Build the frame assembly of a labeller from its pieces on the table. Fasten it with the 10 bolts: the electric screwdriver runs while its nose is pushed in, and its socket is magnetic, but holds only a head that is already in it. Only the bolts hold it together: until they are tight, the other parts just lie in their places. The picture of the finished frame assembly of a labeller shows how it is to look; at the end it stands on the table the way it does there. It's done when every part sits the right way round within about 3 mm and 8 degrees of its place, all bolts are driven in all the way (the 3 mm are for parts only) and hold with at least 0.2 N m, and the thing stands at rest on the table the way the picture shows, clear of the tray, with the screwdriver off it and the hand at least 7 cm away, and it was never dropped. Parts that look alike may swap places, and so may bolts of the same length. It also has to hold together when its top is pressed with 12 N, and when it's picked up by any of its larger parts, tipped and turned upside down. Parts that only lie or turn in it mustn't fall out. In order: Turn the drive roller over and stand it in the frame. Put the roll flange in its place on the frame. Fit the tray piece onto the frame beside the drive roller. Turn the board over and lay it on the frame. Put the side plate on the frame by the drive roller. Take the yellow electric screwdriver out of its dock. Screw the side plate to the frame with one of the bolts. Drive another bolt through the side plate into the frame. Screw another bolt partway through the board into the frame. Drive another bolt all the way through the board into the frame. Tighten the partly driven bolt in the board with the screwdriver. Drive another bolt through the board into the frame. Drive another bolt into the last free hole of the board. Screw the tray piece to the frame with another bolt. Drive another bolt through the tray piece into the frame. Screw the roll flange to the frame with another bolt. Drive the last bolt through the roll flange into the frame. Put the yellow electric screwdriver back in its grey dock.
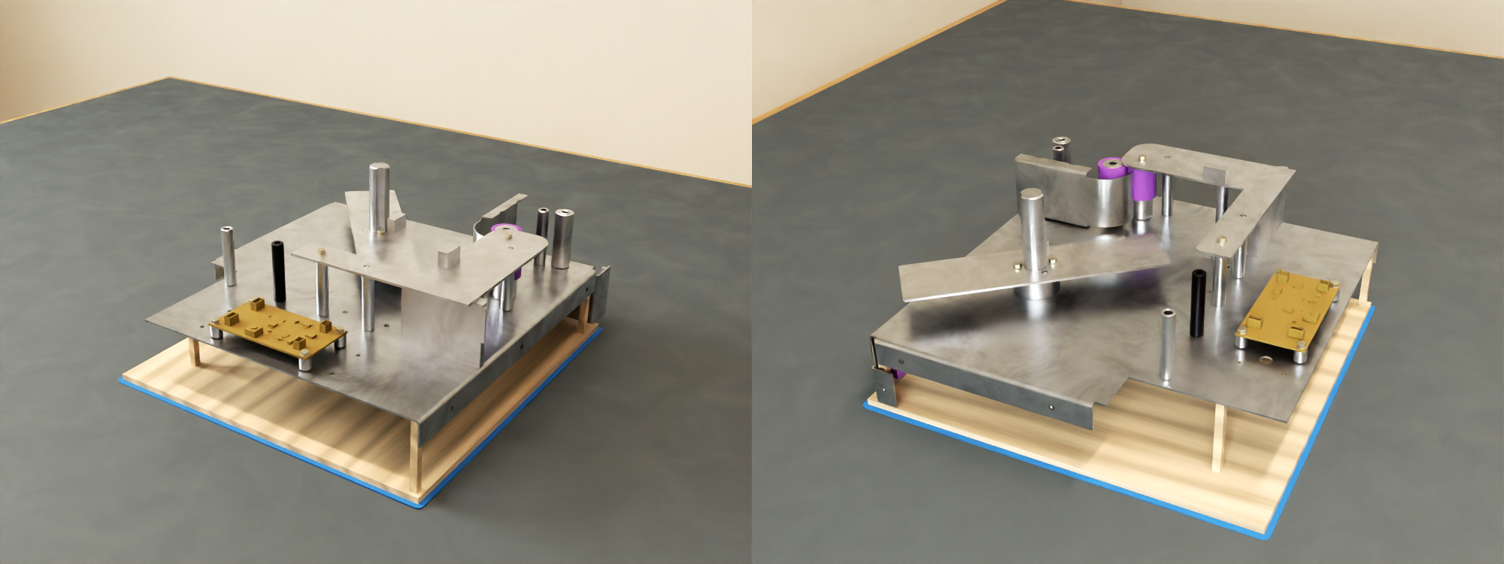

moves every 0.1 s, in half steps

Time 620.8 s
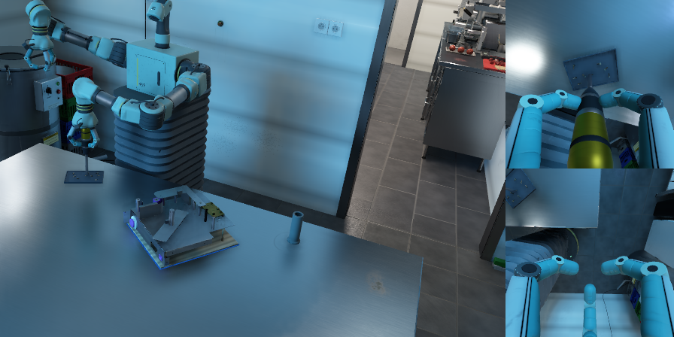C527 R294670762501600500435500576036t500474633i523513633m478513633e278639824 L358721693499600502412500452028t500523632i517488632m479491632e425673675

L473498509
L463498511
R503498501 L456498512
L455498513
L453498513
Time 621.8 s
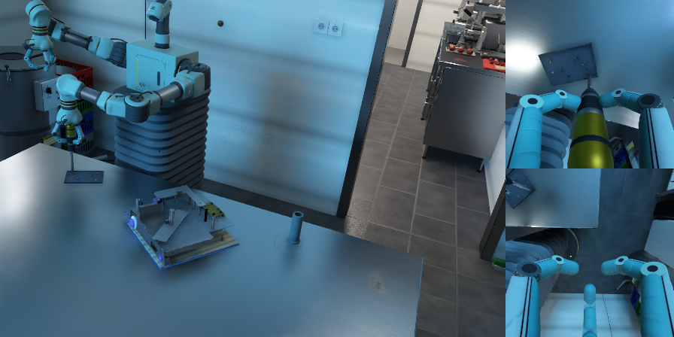C527 R294670762501600500435500576036t500474633i523513633m478513633e278639824 L341721697499600501412500453028t500523632i517488632m479491632e410671682

L499498503500564500500
L501498502500572500500
L503498501500574500500
L503498501501574502500
L499498503501566502500
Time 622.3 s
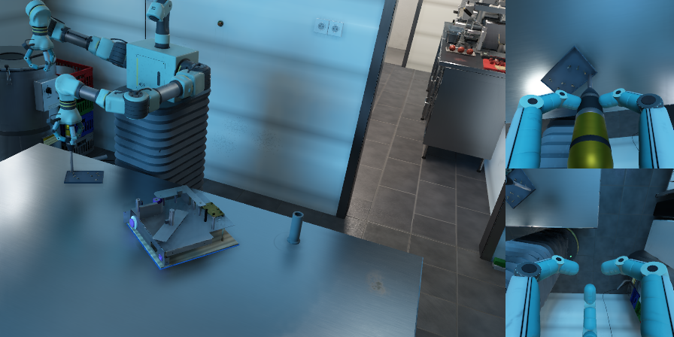C527 R294670762501600500435500576036t500474633i523513633m478513633e278639824 L341721698500600502400500504028t500523632i517488632m479491632e410667682

L496498505500556500500
L491498505500544500500
L489498506500536500500
L490498507501522502500
L492498506
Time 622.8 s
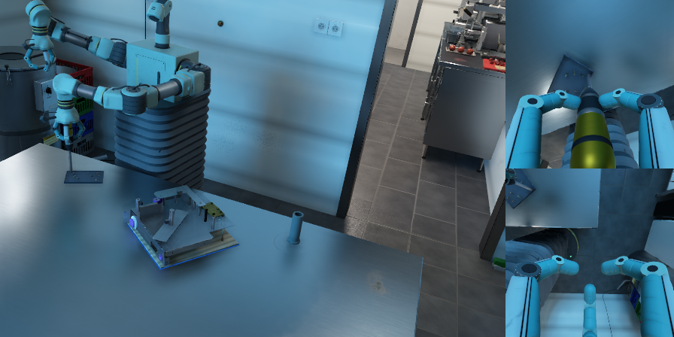C527 R294670762501600500435500576036t500474633i523513633m478513633e278639824 L339721698501600501405501531028t500523632i517488631m479491632e407664684

Li478511483
L499498503
L501496502
L504492503
L509486500501504502500
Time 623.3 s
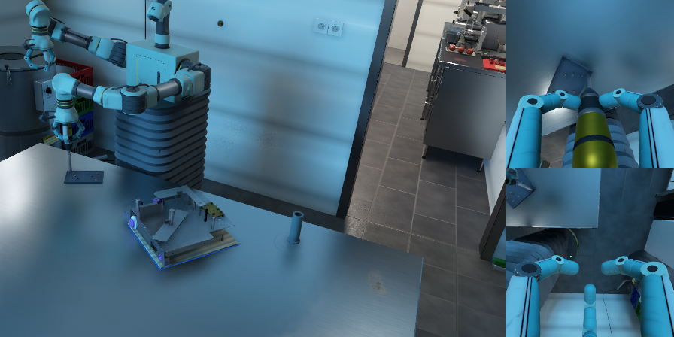C527 R294670762501600500435500576036t500474633i523513633m478513633e278639824 L338721699501600501405501532028t500523632i517488631m479492632e407664684

L518478495502506504500t500484489
L539476489503512514500e552512466
L560478485504514529500
L583494481506512546500
L596506481507508562500
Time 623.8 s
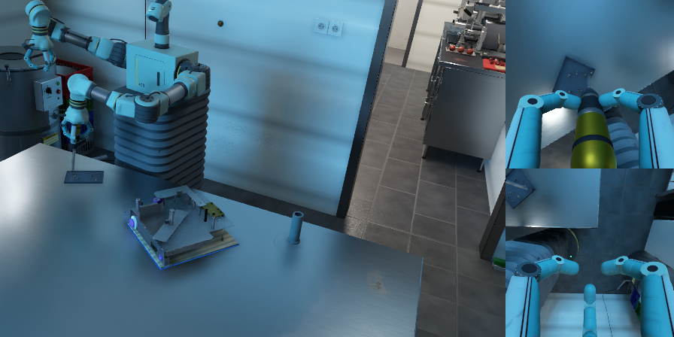C527 R294670762501600500435500576036t500474633i523513633m478513633e278639824 L347718696483598504410483539028t500523632i517488632m479492632e421668676

L603524485512504570500
L601536490512500575500
L595548491512500575500
L590556491512500575500
L581562491511500573500
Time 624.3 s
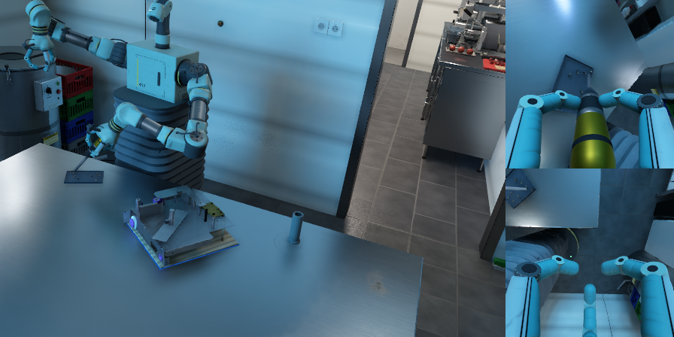C527 R294670762501600500435500576036t500474633i523513633m478513633e278639824 L366727693435575512433436536028t500523632i517488632m479491632e467698675

L575566492510500571500
L557556493508500559500
L539544493504498543500m524511481
L520522494502498526500i479513483
hold
